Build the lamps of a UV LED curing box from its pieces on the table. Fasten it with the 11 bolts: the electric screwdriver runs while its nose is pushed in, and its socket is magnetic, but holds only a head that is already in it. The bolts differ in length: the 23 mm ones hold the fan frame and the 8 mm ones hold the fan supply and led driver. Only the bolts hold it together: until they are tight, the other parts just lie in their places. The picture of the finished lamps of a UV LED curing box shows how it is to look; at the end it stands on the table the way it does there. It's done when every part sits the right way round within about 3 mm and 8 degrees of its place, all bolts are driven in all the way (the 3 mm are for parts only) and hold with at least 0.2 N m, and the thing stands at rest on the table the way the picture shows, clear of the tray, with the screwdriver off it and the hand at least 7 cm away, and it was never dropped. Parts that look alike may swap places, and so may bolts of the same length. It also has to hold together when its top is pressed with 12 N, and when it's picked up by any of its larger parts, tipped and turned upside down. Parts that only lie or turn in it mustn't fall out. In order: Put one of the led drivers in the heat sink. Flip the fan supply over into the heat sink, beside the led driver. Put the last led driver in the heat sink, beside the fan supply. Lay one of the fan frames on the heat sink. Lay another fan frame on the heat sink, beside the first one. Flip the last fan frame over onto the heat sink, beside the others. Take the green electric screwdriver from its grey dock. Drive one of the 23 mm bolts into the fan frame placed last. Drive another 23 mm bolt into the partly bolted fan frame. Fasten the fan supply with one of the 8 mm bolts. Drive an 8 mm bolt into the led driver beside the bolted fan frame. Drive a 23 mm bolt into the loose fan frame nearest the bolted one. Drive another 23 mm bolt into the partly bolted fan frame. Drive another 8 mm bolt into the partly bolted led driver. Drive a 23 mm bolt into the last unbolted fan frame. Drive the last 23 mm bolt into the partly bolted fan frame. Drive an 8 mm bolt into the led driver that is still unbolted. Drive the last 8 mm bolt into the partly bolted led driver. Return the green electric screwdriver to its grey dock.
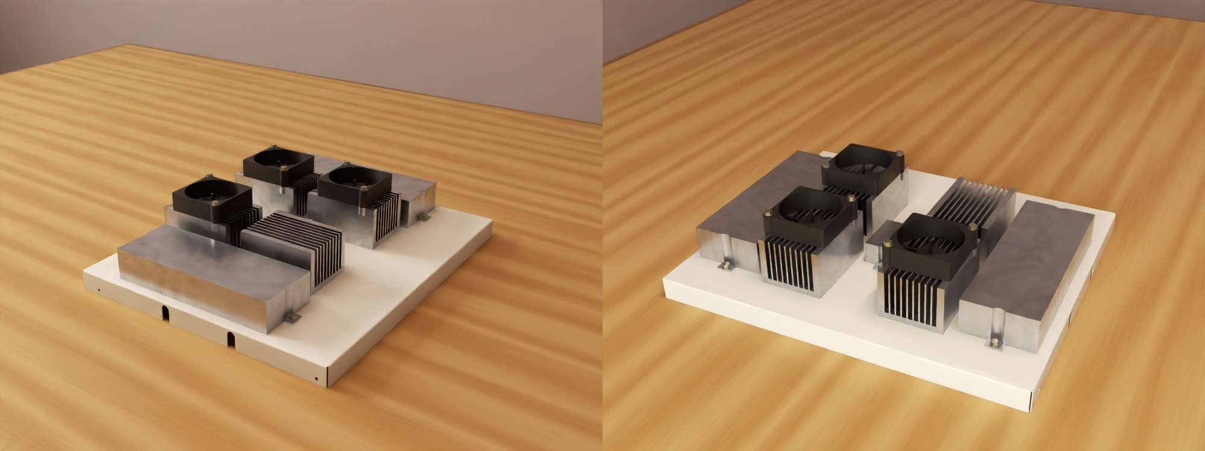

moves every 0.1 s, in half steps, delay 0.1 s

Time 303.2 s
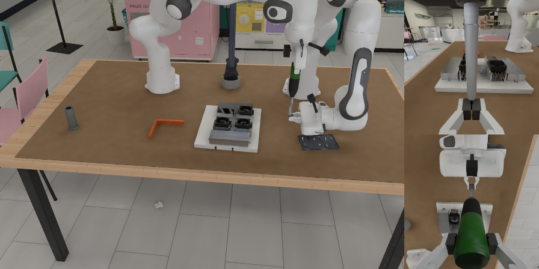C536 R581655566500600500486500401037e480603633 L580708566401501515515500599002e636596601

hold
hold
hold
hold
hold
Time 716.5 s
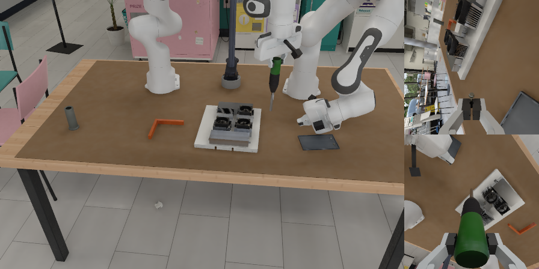C536 R565651569500600500415500448037e466587641 L589712561410542513543583534002e670600623

R574484481497530499500 L497496505534488508500
R558488486497524499500 L499496504534488508500
R539492490499516498500 L497494505534488508500
R521494493499508498500 L499494504534490508500
L497494503536492508500
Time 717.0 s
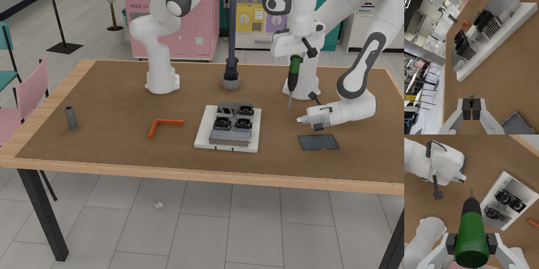C536 R580648565501600499405500468037e481601635 L588711562406530514532570564002e671602622

R503496501 L497496503536492508500
R500498500500500500500 L495496504536492508500
L497496503536492510500
L497494505536494510500
L497494505536494508500
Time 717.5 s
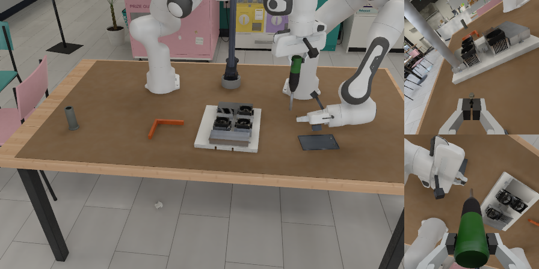C536 R580648565501600499405501469037e482602634 L587710563403518515522546586002e671604620

L497494503536496508500e507512496
L497496503536496508500
L499496504536496508500
L493496504534498508500
L489498504531498507500
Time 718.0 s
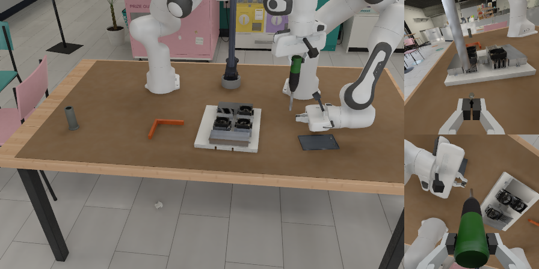C536 R580648565501600499405501469037e482602634 L587708565401507515516516597002e672607618

L481500506525500505500
L476500505516498503500
L472500504
L478498505
L487498504500500500500
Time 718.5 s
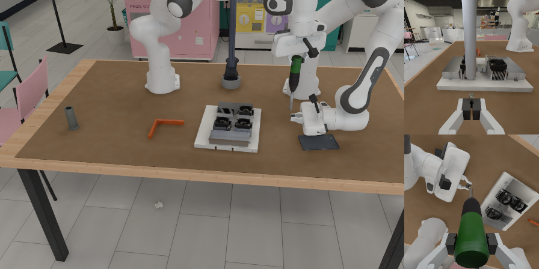C536 R580648565501600499405501469037e482602634 L581708566401501514514501599002e672610615

L496500501
hold
hold
L500500500
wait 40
R500500500
R500504500
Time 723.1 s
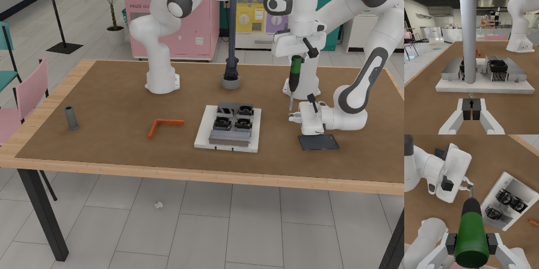C536 R580648565501600499405501469037e482602634 L580708566401501514514501599002e672609615

R500510500
R498512501
R498514501
R501510502 L500498500
R503506501
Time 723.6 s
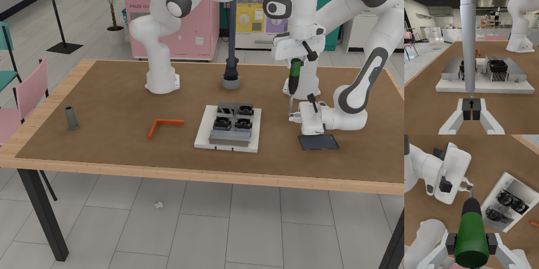C536 R580652565501600499405501469037e481602634 L580708566401501514514501599002e672609615

R500502500
R500500500
hold
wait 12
R503498501
hold
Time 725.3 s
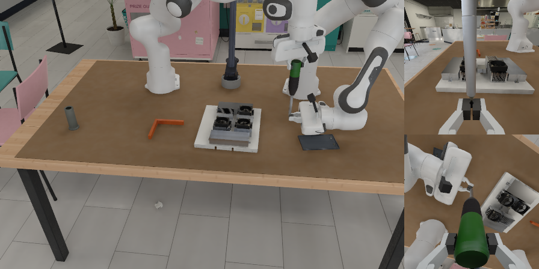C536 R580653565501600499405501469037e481602634 L580708566401501514514501599002e672609615

hold
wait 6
R500498500
R500502500
hold
R500504500
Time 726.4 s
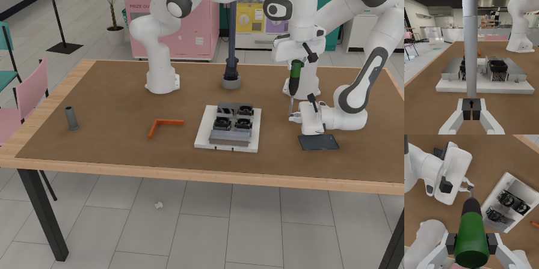C536 R581653565501600499405501469037e481602634 L580708566401501514514501599002e672609615

R500504500
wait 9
Re507496508
hold
hold
hold
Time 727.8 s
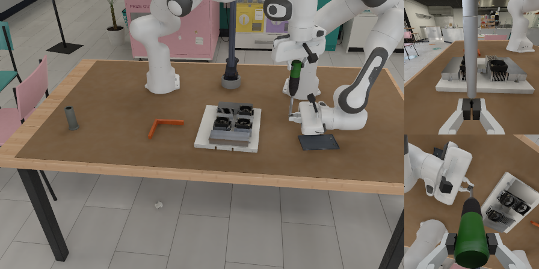C536 R581653565501600499405501469037e482602635 L580708566401501514514501599002e672609615

hold
R498504501
R498506501
R498508501
R499510498
R499510498500496500500
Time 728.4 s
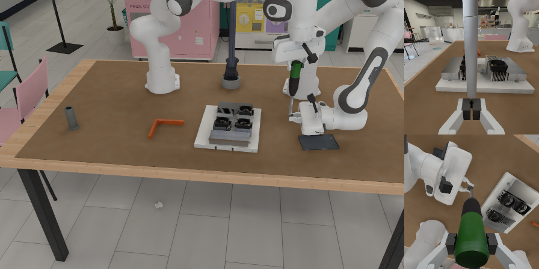C536 R581654565501600499405500469037e482601635 L580708566401501514514501599001e672609615

R500508500500488500500
R500508500500480500500
R501506502501472502500
R500506500500466500500
R500508500500462500500
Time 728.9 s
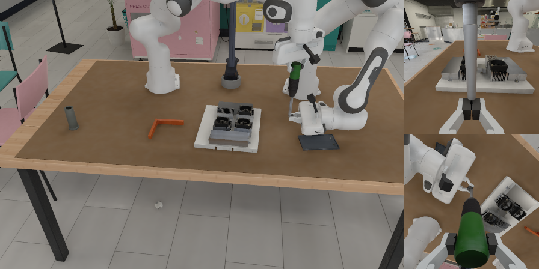C536 R581655565501600499410501456037e481602635 L580708566401501514514501599002e672609615

R499506498500462500500
R500504500501462502500
R500504500500460500500
R500506500498460501500
R499504498500462500500
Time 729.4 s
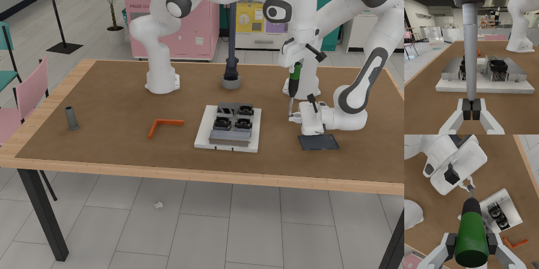C536 R581655565501600499431500427037e481602634 L580708566401501514514501599002e672609614

R499506498500462500500
R499506498500460500500
R500504500500460500500
R503504501498462501500
R500504500498466501500
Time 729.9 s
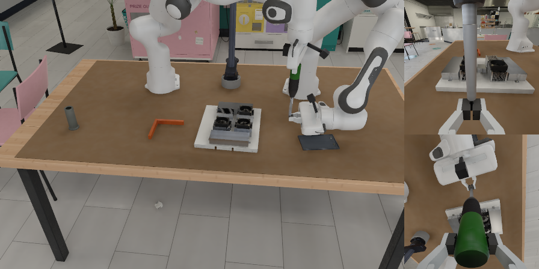C536 R581655565502600501462501407037e480603633 L580708566401501514514501599002e672609615

R499504498500470500500
R500504500500478500500
R499506498500488500500
hold
R499504498500498500500
